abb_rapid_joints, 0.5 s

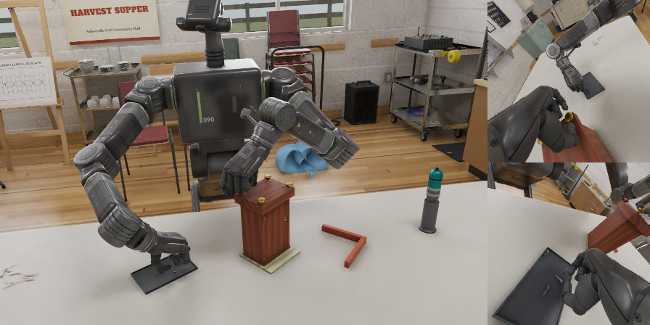R joints 69 29 -68 55 107 -92 -100, 514 -174 23, -4 6 -100, -52 85 7, 5, tips 17 33 106, 18 61 108, 7 43 75, -10 40 66, -21 39 60. L joints 65 21 -45 102 68 -88 4, 473 10 197, -9 -5 -100, -50 86 0, 15, tips 17 -26 106, 17 -68 108, 7 -44 74, -10 -40 66, -21 -39 60. Torso joints 249. Base. Camera 1331 -71 654, -91 10 -40, 13 99 -5
T_ROB_R: MoveAbsJ [69.3,29.1,-68.0,55.2,107.4,-91.6,-99.7], vmax, fine, tool0;
T_ROB_R: g_MoveTo 4.6;
T_ROB_R: Set_thumb [17.4,32.6,106.4];
T_ROB_R: Set_index [18.2,61.2,107.7];
T_ROB_R: Set_middle [6.6,43.2,74.6];
T_ROB_R: Set_ring [-9.7,40.3,66.1];
T_ROB_R: Set_little [-21.1,38.8,59.5];
T_ROB_L: MoveAbsJ [64.8,21.3,-44.7,101.6,68.5,-88.1,3.9], vmax, fine, tool0;
T_ROB_L: g_MoveTo 15.3;
T_ROB_L: Set_thumb [17.0,-25.5,106.3];
T_ROB_L: Set_index [17.2,-68.0,107.6];
T_ROB_L: Set_middle [6.5,-43.6,73.8];
T_ROB_L: Set_ring [-9.8,-40.1,66.1];
T_ROB_L: Set_little [-21.5,-39.3,59.6];
Set_torso [249.2];
Set_base [0.0,0.0,0.0];

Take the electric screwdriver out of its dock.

T_ROB_R: MoveAbsJ [69.3,29.1,-68.0,55.3,107.4,-91.6,-99.6], vmax, fine, tool0;
T_ROB_R: g_MoveTo 4.4;
T_ROB_R: Set_thumb [17.4,32.4,106.5];
T_ROB_R: Set_index [18.3,61.0,107.4];
T_ROB_R: Set_middle [6.6,43.2,74.7];
T_ROB_R: Set_ring [-9.7,40.3,66.2];
T_ROB_R: Set_little [-21.0,38.7,59.7];
T_ROB_L: MoveAbsJ [68.0,22.6,-42.0,102.5,71.7,-91.3,5.2], vmax, fine, tool0;
T_ROB_L: g_MoveTo 15.6;
T_ROB_L: Set_thumb [16.9,-25.4,106.3];
T_ROB_L: Set_middle [6.5,-43.2,73.4];
T_ROB_L: Set_ring [-9.9,-40.1,65.8];
T_ROB_L: Set_little [-21.4,-39.3,59.7];
Set_base [0.0,-0.2,0.0];
